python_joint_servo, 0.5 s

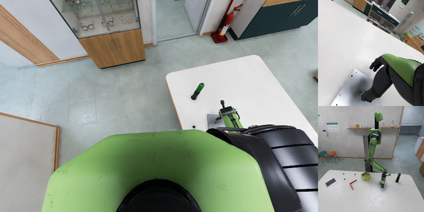R joints -13 31 75 -68 105, 283 -487 825, 4 9 -99, -16 -98 -10, 76, tips 15 1 124, 23 92 126, 6 92 125, -10 40 66. Torso joints 917. Base. Head -4 69. Camera 106 -4 1646, 36 -2 -93, -7 -100 0
arm.servo_j([-0.219, 0.548, 1.310, -1.187, 1.837])
arm.gripper.move(0.076)
arm.move_thumb(0.015, 0.001, 0.124)
arm.move_index(0.023, 0.092, 0.126)
arm.move_middle(0.006, 0.092, 0.125)
arm.move_ring(-0.010, 0.040, 0.066)
torso.move(0.917)
base.move(0.000, 0.000, 0.000)
head.move(-0.066, 1.200)

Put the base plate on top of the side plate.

arm.servo_j([-0.212, 0.542, 1.282, -1.164, 1.830])
arm.move_index(0.024, 0.093, 0.125)
